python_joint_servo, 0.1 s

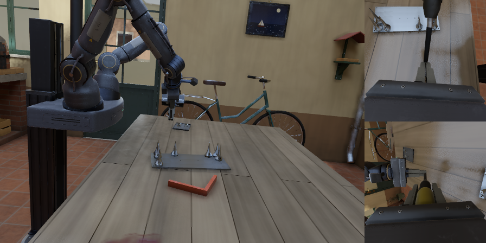R joints 1 31 1 112 36 44 -37, 424 -60 217, -1 70 -72, 17 -71 -69, 35. L joints 16 46 22 113 3 23 87, 421 42 123, 0 -61 -80, -100 -1 1, 2. Torso joints 547. Base. Camera 482 -1251 415, 0 97 -23, 100 2 9
right.servo_j([0.013, 0.541, 0.014, 1.947, 0.622, 0.764, -0.650])
right.gripper.move(0.035)
left.servo_j([0.283, 0.811, 0.392, 1.964, 0.054, 0.404, 1.523])
left.gripper.move(0.002)
torso.move(0.547)
base.move(0.000, 0.000, 0.000)

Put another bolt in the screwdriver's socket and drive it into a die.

right.servo_j([0.009, 0.553, 0.023, 1.951, 0.632, 0.749, -0.654])
right.gripper.move(0.000)
left.servo_j([0.286, 0.808, 0.398, 1.965, 0.057, 0.407, 1.521])
left.gripper.move(0.000)
